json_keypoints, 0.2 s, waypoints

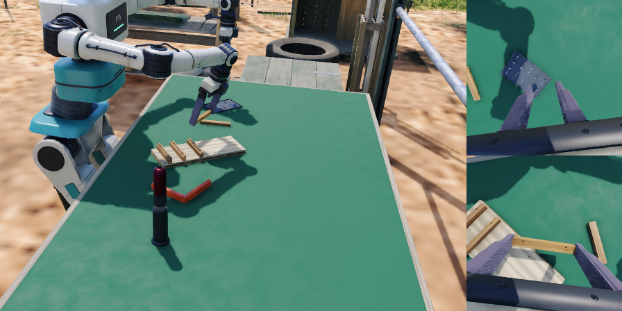R 446 -2 860, -32 12 -94, 35 94 0, 119. L 470 400 927, 0 0 -100, 0 100 0, 44. Base. Camera 729 -1654 1598, -9 88 -47, 99 13 6
{"right": {"points": [483.6, -16.0, 973.1, 421.7, -66.7, 859.9, 469.9, 63.6, 860.4]}, "left": {"points": [470.2, 400.0, 1046.9, 469.8, 432.3, 926.9, 469.8, 367.8, 926.9]}, "base": [0.0, 0.0, 0.000]}

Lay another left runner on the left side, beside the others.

{"right": {"points": [487.8, -24.4, 971.2, 440.7, -80.4, 856.2, 467.1, 46.0, 856.4]}, "left": {"points": [470.0, 399.7, 1047.2, 469.7, 431.9, 927.2, 469.7, 367.4, 927.2]}}
